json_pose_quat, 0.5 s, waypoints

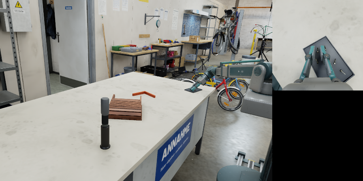R 584 -266 22, 51 50 -70, 71 -71 0, 15. Base. Camera 84 1434 540, 51 -80 -31, -83 -55 4
{"arm": {"position": [0.584, -0.266, 0.022], "rotation": [0.147, -0.851, -0.354, -0.359], "gripper": 0.015}, "base": [0.000, 0.000, 0.000]}

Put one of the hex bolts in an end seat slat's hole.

{"arm": {"position": [0.584, -0.266, 0.021], "gripper": 0.004}}
